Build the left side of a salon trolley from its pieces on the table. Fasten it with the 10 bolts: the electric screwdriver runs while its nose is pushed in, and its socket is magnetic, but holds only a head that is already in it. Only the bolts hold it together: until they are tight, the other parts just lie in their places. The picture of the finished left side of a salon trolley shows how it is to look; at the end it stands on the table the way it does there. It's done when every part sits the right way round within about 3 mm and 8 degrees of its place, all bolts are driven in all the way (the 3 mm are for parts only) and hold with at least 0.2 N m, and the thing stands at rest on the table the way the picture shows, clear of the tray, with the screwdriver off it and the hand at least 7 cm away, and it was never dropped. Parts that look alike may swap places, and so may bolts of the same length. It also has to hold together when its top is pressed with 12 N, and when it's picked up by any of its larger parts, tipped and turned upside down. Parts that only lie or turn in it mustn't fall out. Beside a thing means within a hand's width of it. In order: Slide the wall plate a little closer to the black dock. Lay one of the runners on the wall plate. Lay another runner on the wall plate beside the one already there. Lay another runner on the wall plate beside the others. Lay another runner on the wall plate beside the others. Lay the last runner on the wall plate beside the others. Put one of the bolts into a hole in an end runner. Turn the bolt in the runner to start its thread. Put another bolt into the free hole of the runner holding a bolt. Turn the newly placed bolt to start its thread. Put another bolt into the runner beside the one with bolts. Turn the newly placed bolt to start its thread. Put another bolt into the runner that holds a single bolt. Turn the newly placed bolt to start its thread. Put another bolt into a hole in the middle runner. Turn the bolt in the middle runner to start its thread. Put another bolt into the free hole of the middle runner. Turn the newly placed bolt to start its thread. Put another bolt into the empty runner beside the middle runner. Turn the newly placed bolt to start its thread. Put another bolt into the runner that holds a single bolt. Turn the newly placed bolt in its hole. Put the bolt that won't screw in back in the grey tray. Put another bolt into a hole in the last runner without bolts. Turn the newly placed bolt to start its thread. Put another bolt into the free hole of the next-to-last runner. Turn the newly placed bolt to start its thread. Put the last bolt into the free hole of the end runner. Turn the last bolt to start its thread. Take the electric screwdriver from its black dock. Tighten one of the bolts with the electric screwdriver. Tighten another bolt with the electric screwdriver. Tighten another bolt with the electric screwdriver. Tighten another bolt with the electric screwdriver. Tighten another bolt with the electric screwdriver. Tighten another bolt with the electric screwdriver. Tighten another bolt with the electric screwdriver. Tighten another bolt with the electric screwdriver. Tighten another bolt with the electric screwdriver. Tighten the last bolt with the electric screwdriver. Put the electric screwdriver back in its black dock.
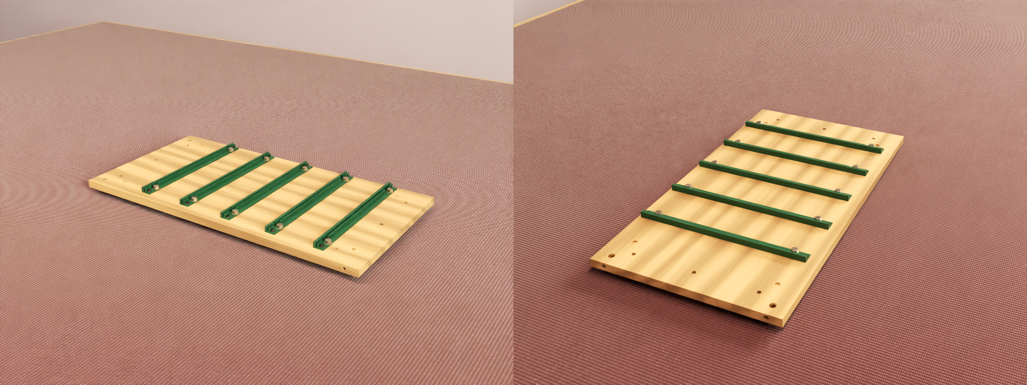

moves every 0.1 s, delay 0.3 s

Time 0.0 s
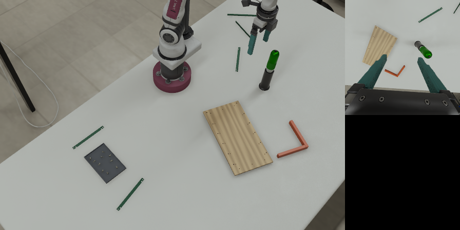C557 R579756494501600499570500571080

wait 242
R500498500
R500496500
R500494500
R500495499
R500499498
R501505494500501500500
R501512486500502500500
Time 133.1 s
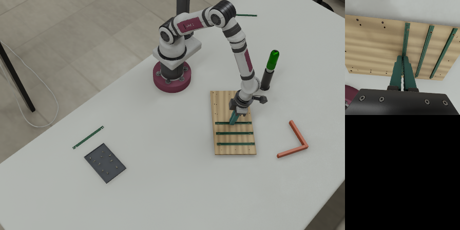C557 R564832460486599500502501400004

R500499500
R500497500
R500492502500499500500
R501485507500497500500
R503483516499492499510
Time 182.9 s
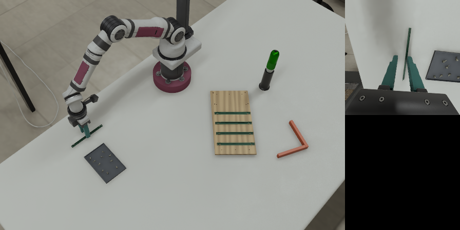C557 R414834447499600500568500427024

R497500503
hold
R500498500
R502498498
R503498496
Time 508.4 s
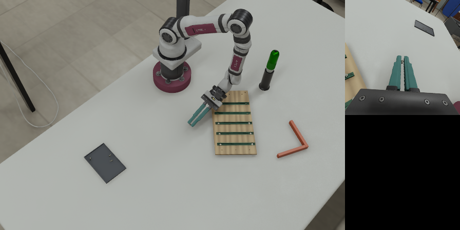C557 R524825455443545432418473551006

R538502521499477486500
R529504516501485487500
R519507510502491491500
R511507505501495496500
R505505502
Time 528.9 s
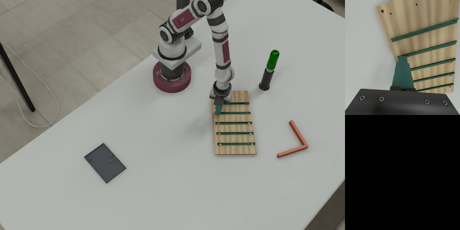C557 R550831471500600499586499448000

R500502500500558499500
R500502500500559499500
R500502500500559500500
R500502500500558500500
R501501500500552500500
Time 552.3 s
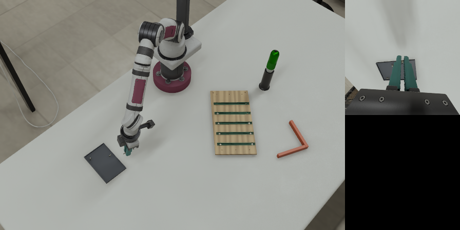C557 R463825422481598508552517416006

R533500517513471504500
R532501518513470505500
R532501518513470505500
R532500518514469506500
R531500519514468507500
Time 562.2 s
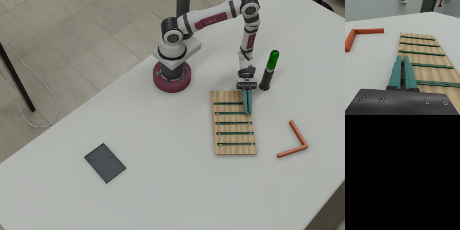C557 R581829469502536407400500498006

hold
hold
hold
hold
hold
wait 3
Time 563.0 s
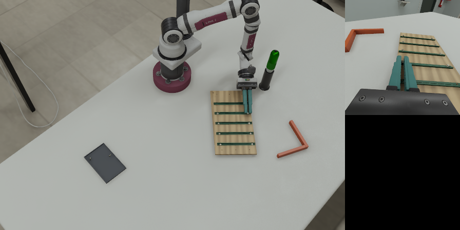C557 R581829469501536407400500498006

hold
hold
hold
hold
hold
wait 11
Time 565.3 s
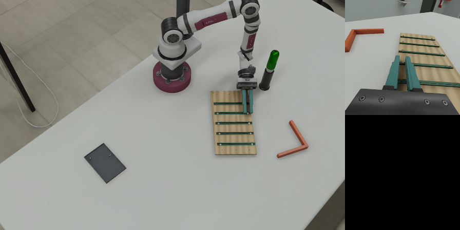C557 R581829469501536407400500498016

hold
R500498500
R500493499501499500500
R503484498503498500500
R507476496507497501500
R513470493512494501500
R517467490517491502500
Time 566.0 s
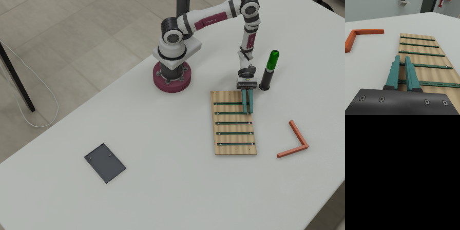C557 R581827469502537407400500497013

R522467487522489503500
R524469486525487505500
R524475487525486506500
R518485493525486506487
R501501504525485507500
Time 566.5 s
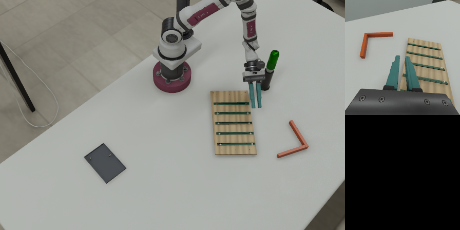C557 R589811464513563423401499483013

R485514514525485509500
R477524517524485511500
R475529517524486512500
R475531516522487513500
R478530516520488512500
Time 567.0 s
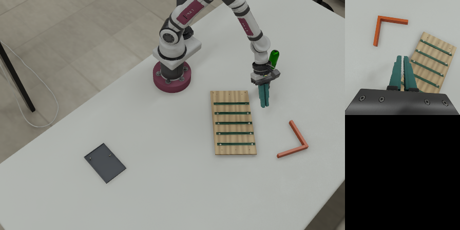C557 R591810465517591463409500458000

R483526514516490510500
R489521510511493507500
R494513505505496504500
R496506502502499502500
hold
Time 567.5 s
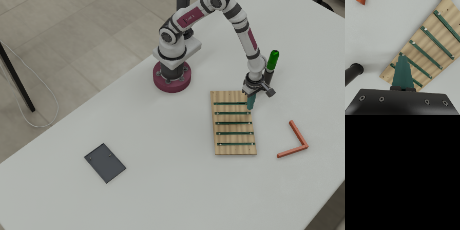C557 R581823471504600495419500441000

hold
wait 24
R501502499
R502505497
R502506496
R503505496
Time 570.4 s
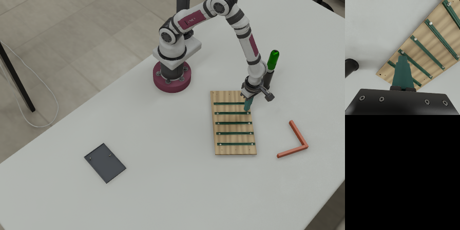C557 R580827472501600500421500439000

R503505497
R502504497
R501504498
R501503500
R500502501
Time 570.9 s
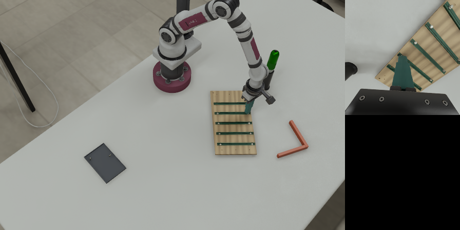C557 R581830471500600500421500439000

R500502500
R500502500500508500500
R500502500500520500500
R500502500500535500500
R500502500500548500500
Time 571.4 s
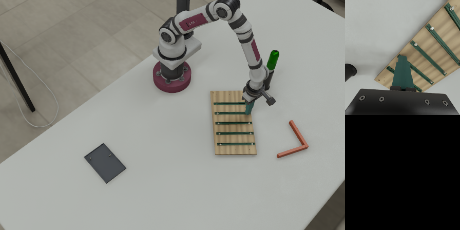C557 R581831470501600500420500440000

R499502501500556500500
R499502501500559500500
R500502500501559500500
R500502500501559500500
R500502500500558501500
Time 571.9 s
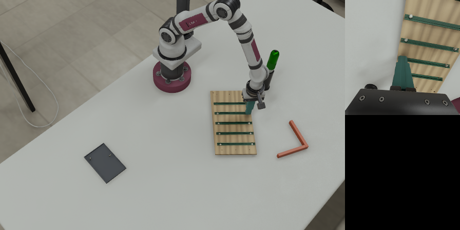C557 R581831470501600499401501511000

R499502501500558501500
R499503501500558500500
R499503500500559500500
R500503500500558500500
R500503500500558500500
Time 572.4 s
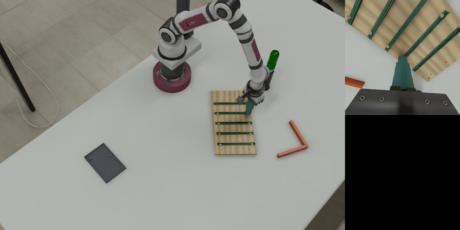C557 R580830470501600500460501592000

R499503501501558500500
R499503501501558500500
R499503501501558500500
R500503501500559500500
R500502500500558500500
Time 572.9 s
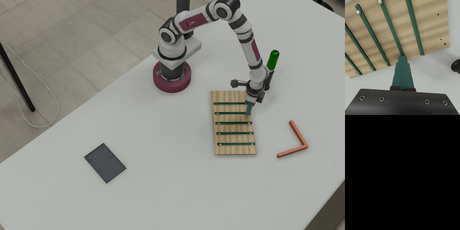C557 R580830471501600499551500586000

R499502500500558500500
R499502500501559500500
R500502501501558500500
R500502501500558500500
R500503500500558500500
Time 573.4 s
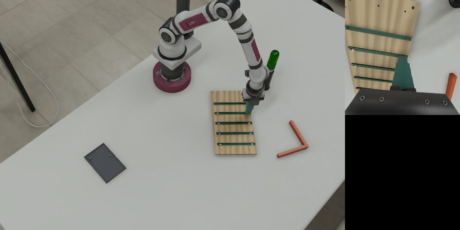C557 R581830471501600499599499488000

R500503500500558500500
R500503500500558500500
R500503500500557500500
R500503500500557500500
R500503500500551500500
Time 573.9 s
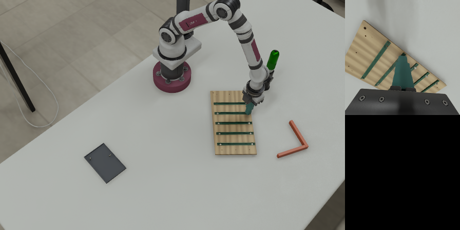C557 R581830471500600500539500408000

R500503501500541500500
R500502501500526500500
R500500501
R500499500500487500500
R500499500500464500500
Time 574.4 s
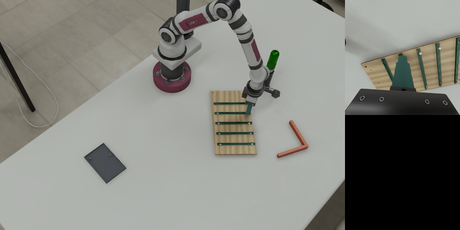C557 R581830470500600500454500411000

R500499500500449500500
R500500500500444500500
R500500500500443500500
R500500500500442500500
R500500500500442500500
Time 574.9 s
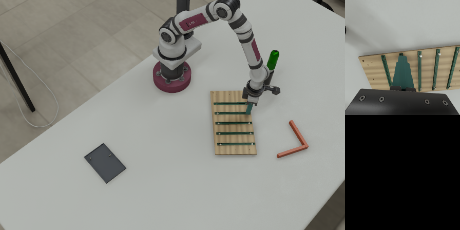C557 R581830471500600500501500400000

R500500500500442500500
R500500500500442500500
R500501500501443500500
R500502500501459500500
R500502500500482500500
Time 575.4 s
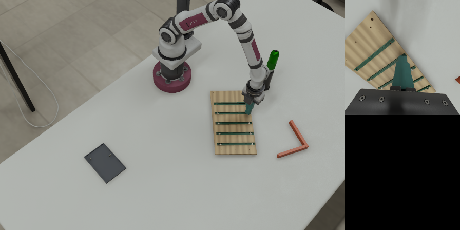C557 R581830471501600499587499451000

R499502500500511500500
R499502500500536500500
R499502500500551501500
R500502500500557501500
R500502500500558500500
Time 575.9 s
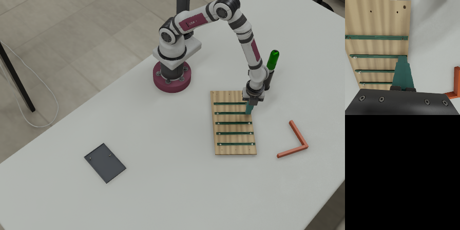C557 R581830471501600500598499482000

R500502500500558500500
R500502500500558500500
R500502500500558500500
R500503500500558500500
R500503500499557500500
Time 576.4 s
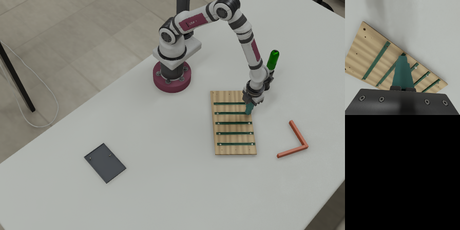C557 R581830471500600500536500407000

R500501500499541500500
R500500500500519500500
R499497501
R496494502
R494493503
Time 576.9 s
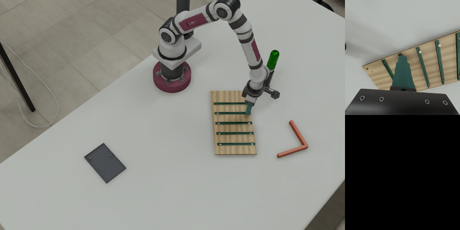C557 R581830470500600500451500413000

R494494504
R495496503
hold
hold
hold
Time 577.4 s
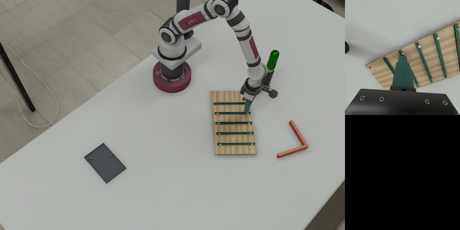C557 R579828472500600500450500413000

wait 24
R500500500500499500500
R500500500500497500500
R500500500500489500500
R500500500500480500500
R500500501500470500500
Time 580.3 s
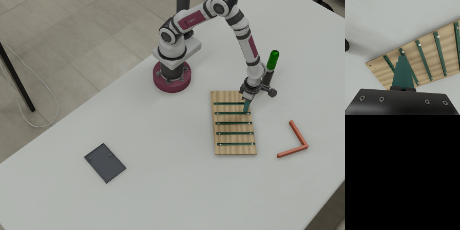C557 R579828472500600500452500413000

R500500501500462500500
R501500500500456500500
R501500500500454500500
R500500500500453500500
R500500500500453500500
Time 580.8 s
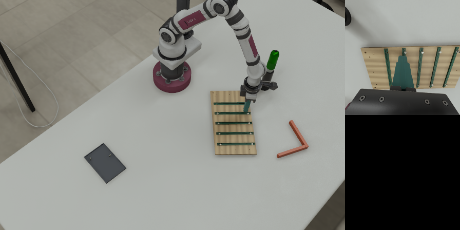C557 R579828472500600499507499400000

R500500500500453500500
R500500501500453500500
R500499501500453500500
R500500500500453500500
R500500500500453501500
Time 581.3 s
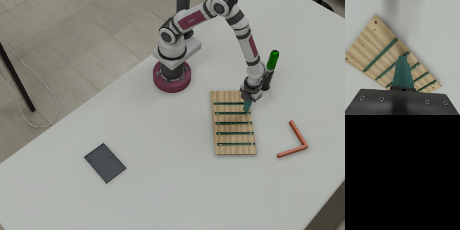C557 R579828473501600499580499439000

R500500500500452501500
R500500501501453500500
R500500500501453500500
R500500500500453500500
R501500500499453500500
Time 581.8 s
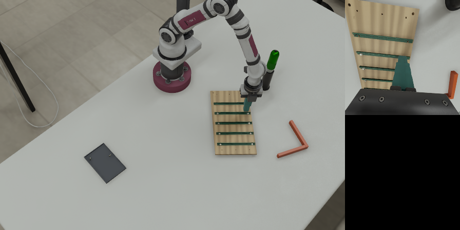C557 R578827473501600499598499521000

R501500501500453500500
R500500500500453500500
R500500500500453500500
R500500500500452500500
R500500500500452500500
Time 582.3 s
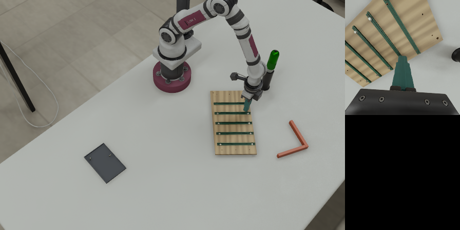C557 R578828473501600500556500583000

R500500500499453500500
R500499500499453500500
R500499500500453500500
R500500500500453500500
R501500500500453500500
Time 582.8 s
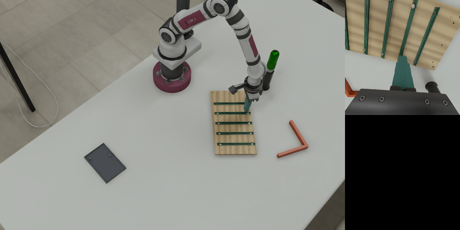C557 R578827472501600499465501594000

R501500501500453500500
R500500500500453500500
R500500500500453500500
R500500500500453500500
R500500500500454500500
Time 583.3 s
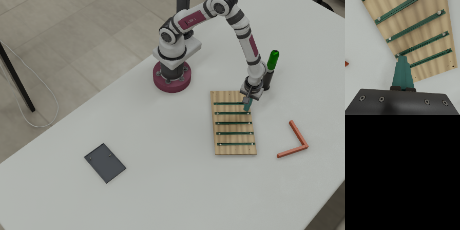C557 R579827472501600500406501535000

R500500500500454500500
R501500500500460500500
R501500501500468500500
R500500501500479500500
R499500500500489499500
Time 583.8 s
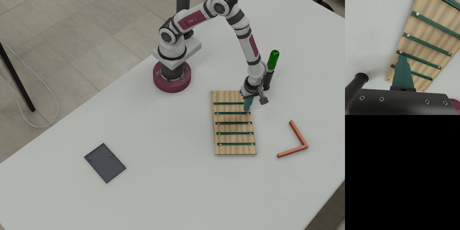C557 R579827472500600500410500456000

R500500499500496499500
R500500500500499500500
hold
hold
hold
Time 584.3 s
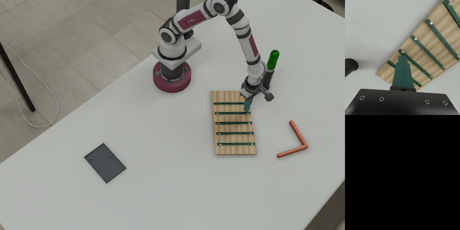C557 R579827473501600500421500438000

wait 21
R500500499
R503502497
R505504494
R505504493
R504505494
R503504497
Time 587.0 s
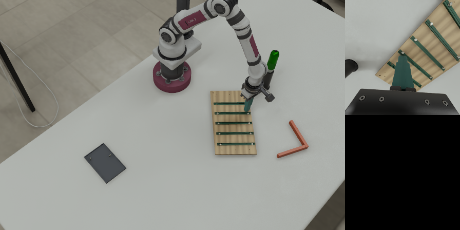C557 R580828472500600500421500438000

R502504498
R501503499
R501503500
hold
hold
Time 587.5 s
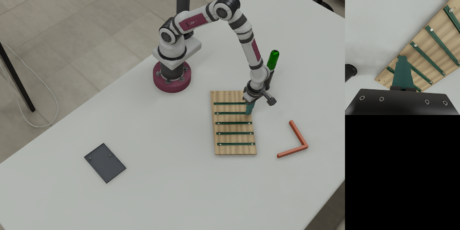C557 R582830470500600500421500438000

R500501501
R499501502500502500500
R499502502500511500500
R499502502500524500500
R499502501501539500500
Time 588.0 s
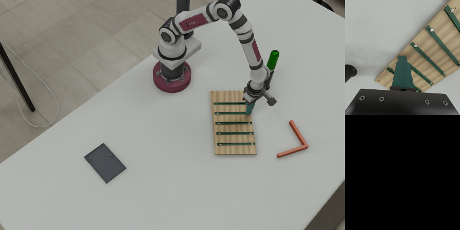C557 R582830470500600499421500439000

R499502501501551500500
R500502501500557500500
R499502501500559500500
R499502501500559500500
R499502500500558500500
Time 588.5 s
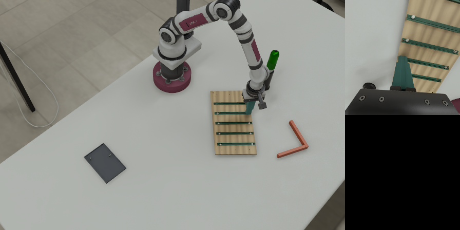C557 R581830470501600500400501507000

R500502500501558500500
R500502500501558500500
R500502501500558501500
R499502501500557501500
R499502501500557500500
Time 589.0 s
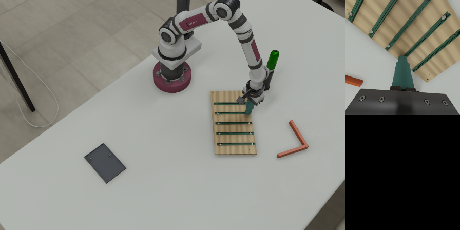C557 R581830470501600500448501585000

R500502500500558499500
R500502500501558500500
R500502500501558500500
R500502500500558500500
R500502500500558500500
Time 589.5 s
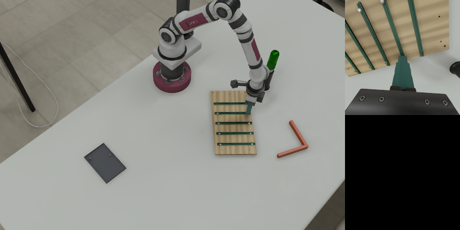C557 R580830471501600499556500583000

R500502500500558500500
R500502500500557500500
R500502500500558500500
R500502500500558499500
R500502500500557499500
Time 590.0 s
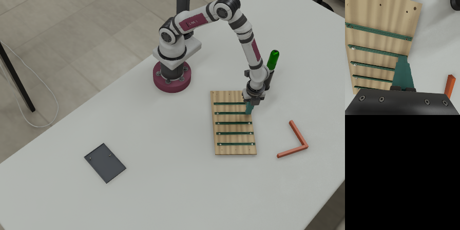C557 R581830471500600499600500493000

R500502500500558500500
R500502500500558500500
R500502500500558500500
R500502501500557500500
R500502500500556500500
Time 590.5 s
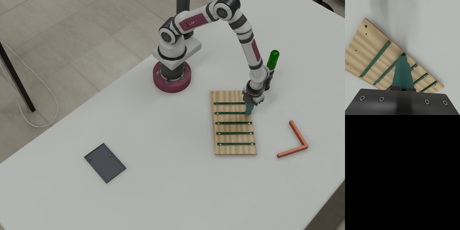C557 R581830471500600499543499410000

R500502500500548500500
R500502500500538500500
R500501500500521500500
R500500500500504500500
R500499500500480500500
